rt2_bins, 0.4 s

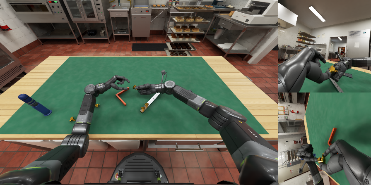R 531 24 146, -32 92 22, 63 38 -67, 10, tips 14 29 124, 15 63 125, 7 45 63, -10 43 56, -22 42 51. L 536 81 170, -10 -94 -32, -68 30 -67, 18, tips 15 -23 124, 15 -70 125, 6 -44 74, -9 -40 66, -21 -39 60. Base. Head 0 46. Camera 104 0 595, 65 0 -76, 0 -100 0

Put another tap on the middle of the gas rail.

0 128 128 128 127 128 127 255 128 128 128 128 128 128 128 128 128 128 128 128 128 128 128 126 116 125 128 128 128 207 128 128 128 128 128 128 128 128 128 128 128 128 128 128 128 128 128 128 128 128
